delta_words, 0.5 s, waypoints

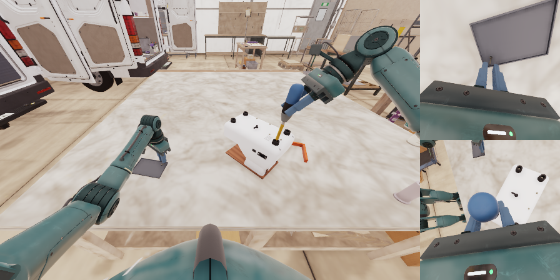R 245 207 401, -61 79 9, 15 0 99, 36. L -230 510 462, 0 100 0, -78 0 62, 12. Base. Head 0 40. Camera 545, 0 64 77, 100 0 0

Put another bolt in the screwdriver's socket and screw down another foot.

R down 5 near 1 tipaway 0 close 10 L right 0 B500500500
